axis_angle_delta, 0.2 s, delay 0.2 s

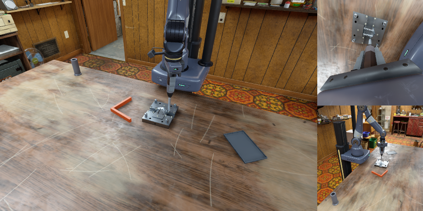R 349 88 921, 0 -1 -100, -84 -54 1, 29. Base. Camera 984 309 1318, -73 -32 -60, -41 91 2

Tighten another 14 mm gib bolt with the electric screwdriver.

position: -0.1 -0.1 -0.7; rotation: 0.93 0.36 -0.04 0.4; gripper: 0.0
